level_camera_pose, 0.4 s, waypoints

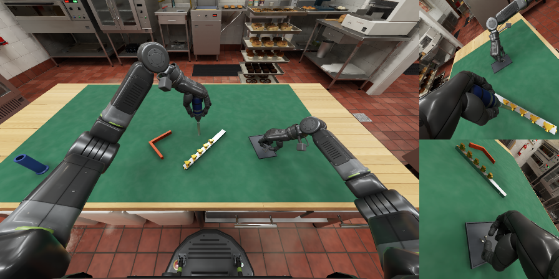R 288 565 422, -3 100 2, -88 -3 47, 3, tips 18 34 107, 18 60 108, 6 43 74, -10 40 66, -21 39 59. L -44 335 418, 0 100 0, -97 0 -26, 25, tips 16 -25 124, 24 -65 125, 7 -66 126, -10 -43 56, -22 -42 50. Base. Head 0 46. Camera 589, 0 76 65, 100 0 0
R572641355497600502412497547003t500500500i500500500m500500500r500500500l500500500 L489584354500600500403500474025t500500500i500500500m500500500r500500500l500500500 B500500500 E500500

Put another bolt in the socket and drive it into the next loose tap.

R572641357496600500403496524003i500499500 L489584354501600500403501474010t503466487i497517494m499516493
